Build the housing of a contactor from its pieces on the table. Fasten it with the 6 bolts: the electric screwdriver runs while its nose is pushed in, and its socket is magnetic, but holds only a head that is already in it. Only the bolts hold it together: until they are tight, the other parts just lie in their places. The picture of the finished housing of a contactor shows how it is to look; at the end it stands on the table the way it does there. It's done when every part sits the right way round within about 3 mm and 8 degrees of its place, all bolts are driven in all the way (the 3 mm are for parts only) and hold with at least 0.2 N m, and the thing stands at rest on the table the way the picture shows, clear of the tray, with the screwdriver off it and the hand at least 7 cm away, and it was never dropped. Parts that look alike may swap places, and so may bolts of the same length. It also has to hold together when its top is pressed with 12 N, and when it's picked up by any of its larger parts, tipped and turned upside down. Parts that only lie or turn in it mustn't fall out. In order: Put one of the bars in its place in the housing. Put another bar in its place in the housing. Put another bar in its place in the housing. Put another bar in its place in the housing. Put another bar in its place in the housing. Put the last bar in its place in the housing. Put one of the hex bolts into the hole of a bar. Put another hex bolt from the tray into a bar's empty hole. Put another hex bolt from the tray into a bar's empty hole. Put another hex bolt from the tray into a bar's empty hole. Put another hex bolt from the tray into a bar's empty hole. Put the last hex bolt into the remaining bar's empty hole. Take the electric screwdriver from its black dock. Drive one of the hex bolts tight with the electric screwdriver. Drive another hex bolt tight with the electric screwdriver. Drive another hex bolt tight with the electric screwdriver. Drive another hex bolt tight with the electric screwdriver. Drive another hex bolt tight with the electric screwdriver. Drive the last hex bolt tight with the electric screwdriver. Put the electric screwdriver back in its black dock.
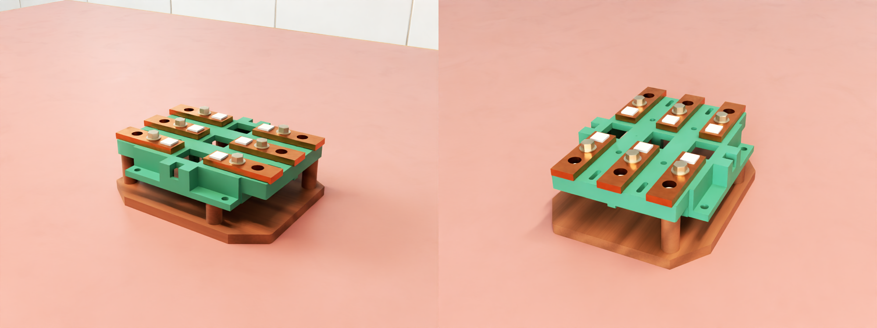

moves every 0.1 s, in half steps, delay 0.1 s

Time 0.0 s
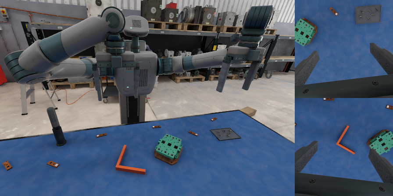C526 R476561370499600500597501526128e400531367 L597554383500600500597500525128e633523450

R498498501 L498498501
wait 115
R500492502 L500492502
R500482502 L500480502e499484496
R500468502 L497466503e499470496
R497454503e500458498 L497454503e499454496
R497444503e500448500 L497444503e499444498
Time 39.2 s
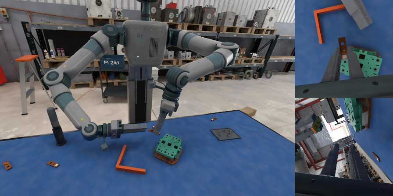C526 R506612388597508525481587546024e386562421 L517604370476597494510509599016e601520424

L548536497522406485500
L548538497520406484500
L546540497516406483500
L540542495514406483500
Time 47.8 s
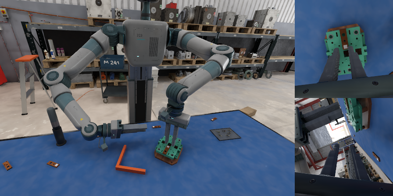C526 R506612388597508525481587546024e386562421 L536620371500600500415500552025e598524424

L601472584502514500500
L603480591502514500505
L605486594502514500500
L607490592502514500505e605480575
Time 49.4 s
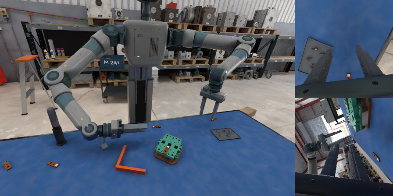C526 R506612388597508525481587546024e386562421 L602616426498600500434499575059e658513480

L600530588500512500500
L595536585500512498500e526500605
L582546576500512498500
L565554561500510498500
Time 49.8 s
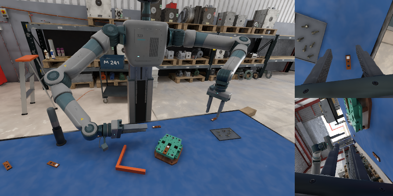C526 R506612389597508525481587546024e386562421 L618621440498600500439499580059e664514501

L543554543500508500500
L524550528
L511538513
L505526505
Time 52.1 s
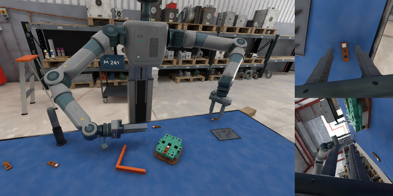C526 R506612388597508525481587546024e386563421 L627634448498600500444499583042e665517508

L499510504500502498489
L499512504500502498500
L499514504500502498497
L499514504
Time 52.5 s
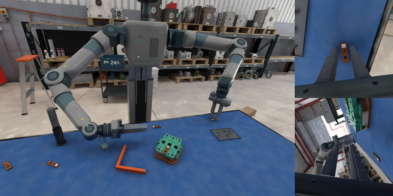C526 R506612388597508525481587546024e386563421 L628635449499600500445499583027e665517508

L497514503
L498512501
L498512501
hold
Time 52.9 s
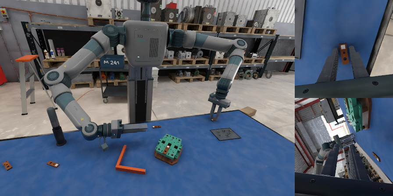C526 R506612388597508525481587546024e386563421 L627638449499600500445499584027e665519506

L498506501
hold
L500498502
hold
hold
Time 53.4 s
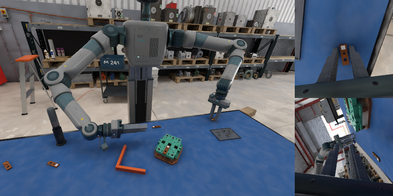C526 R506612389597508525481587546024e386563421 L627639449499600500445500584027e665519506

hold
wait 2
L498498500500500500482
hold
hold
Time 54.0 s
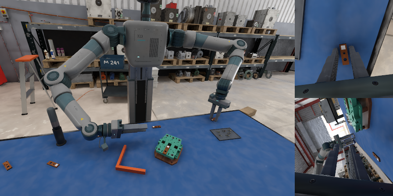C526 R506612388597508525481587546024e386563421 L627639449499600500445499584016e665519506

hold
L500498502
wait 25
L498492501
L496482499
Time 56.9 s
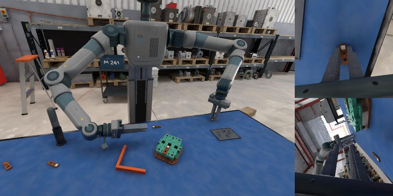C526 R506612388597508525481587546024e386563421 L627639449499600500445499584016e665519506

L489464495500504502500
L478448488499510504500
L453436474497516505500
L427432462497522505500
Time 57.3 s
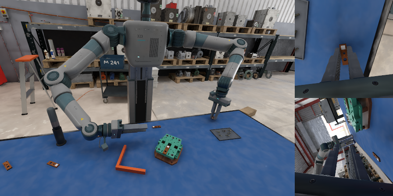C526 R506612388597508525481587546024e386563421 L626633448498600500448499585016e665518507

L404434448496526507500e489484434
L388440438498528510500
L383448432496530509500
L379454429496530509500
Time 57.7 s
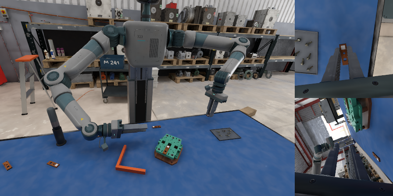C526 R506612388597508525481587546024e386563421 L610623439494600499460499592016e664515499

L377460431494530509500e462494388
L373464432494530509500
L373466432493530511500
L373468432493532511500
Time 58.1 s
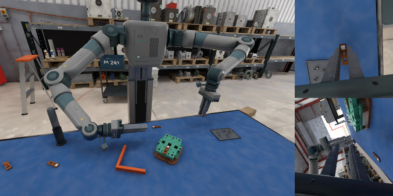C526 R506612388597508525481587546024e386563421 L591617428489599497476500597016e659514482

L375470432493530511500e442498393
L376470433492530508500
L376470433492530508500
L375468430490530508500
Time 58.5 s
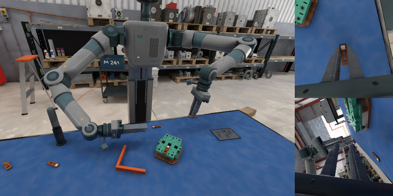C526 R506612388597508525481587546024e386563421 L571612416483599496493503600016e650514465

L375468428489530510500e422496405
Re507500498 L375470428489530510500
L374470426489530510500
L374470424490530508500
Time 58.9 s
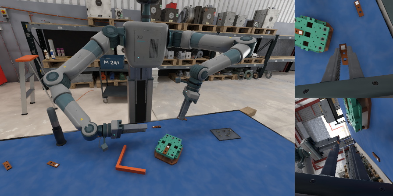C526 R506612388597508525481587546024e385563421 L551607405478597495510508599016e638513449

L374472426488530507500
L374470424488530507500
L376468426487528509500
L377468429487528509500
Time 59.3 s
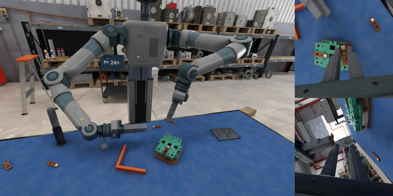C526 R506612388597508525481587546024e386563421 L530603392473596493526514595016e623513436

L384468435488526507500
L395470439486524507500
L413474450488520505500
L434478459491516504500e441498473
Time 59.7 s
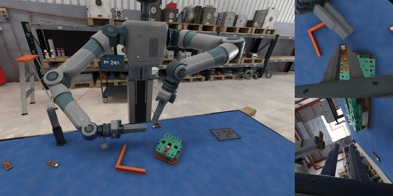C526 R506612388597508525481587546024e386563421 L512598381468594492539521590016e608514427

L456484471493512502500
L472488481
hold
hold
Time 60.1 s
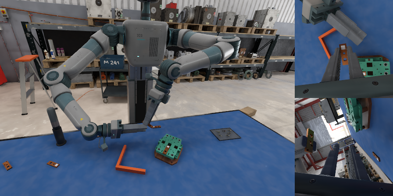C526 R506612388597508525481587546024e386562421 L504596376466594491545524586016e600513423

L500496502500500502500
L500496502
hold
hold
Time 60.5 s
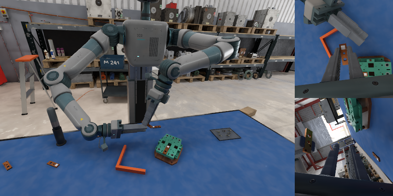C526 R506612388597508525481587546024e386562421 L503596376466593491545525586016e599513423

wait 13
L503500503500498500500
L507502504502494499500
L517508506507482498500
L533516508514466495500
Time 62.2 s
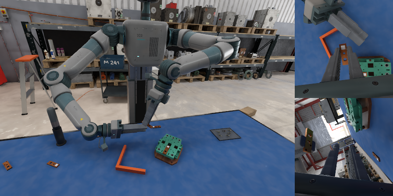C526 R506612388597508525481587546024e386562421 L504596376466594491543524587016e599513423

L549524512518448492500
L565530514523432491500
L574534518525422490500
L580534518526414488500
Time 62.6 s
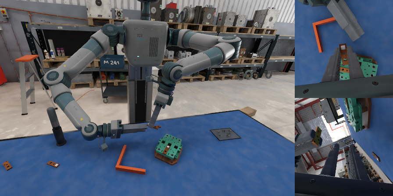C526 R506612388597508525481587546024e386562421 L511600377472596492516513598016e601513424

L584536520524412485500
L585538521522410485500e518502509
L584542520520408484500
L581548522518408484500
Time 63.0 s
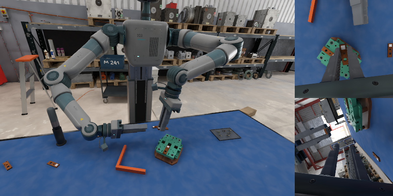C526 R506612388597508525481587546024e386562421 L525607379483598494468500595016e605514425

L573554520514410483500
L562560517512414484500
L548562514508424485500
L533560508505442489500
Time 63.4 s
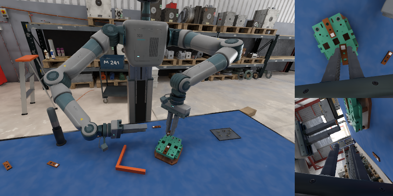C526 R506612388597508525481587546024e386562421 L536616382494600498427497568016e607516427

L521552505502462492500e484528496
L511538505501480496500
L506522501500490498500
L503512503
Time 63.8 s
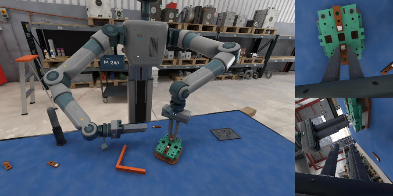C526 R506612388597508525481587546024e386562421 L539624382499600499414500550016e605521426

hold
hold
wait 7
L501502504
L501504504
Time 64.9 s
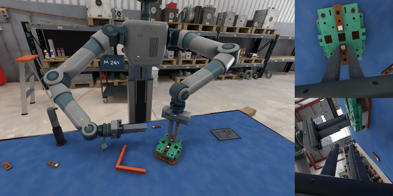C526 R506612388597508525481587546024e386562421 L540626382499600499413500549016e605522426

L501506504
L500504502
L500502500
L502500500
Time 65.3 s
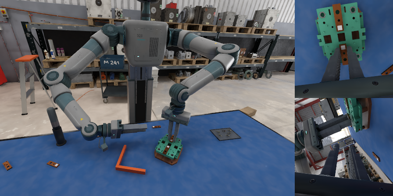C526 R506612388597508525481587546024e386562421 L540627383499600499413500549016e605523426

L503498503
L503498505
L501498506
L499498506
